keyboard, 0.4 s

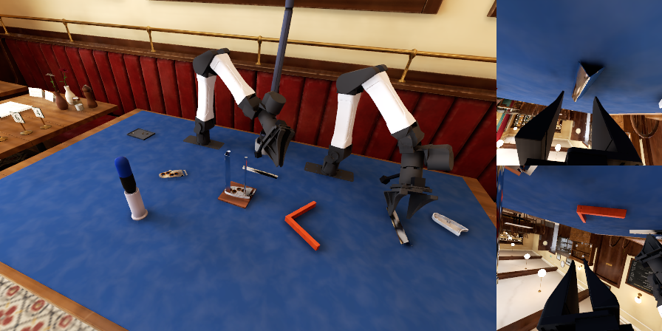R 118 424 611, 32 32 -89, 83 35 43, 15. L 510 529 500, -14 74 -66, 98 0 -20, 51. Camera 560, 2 58 81, 100 -4 0

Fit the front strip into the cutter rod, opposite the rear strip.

L> f4 s4
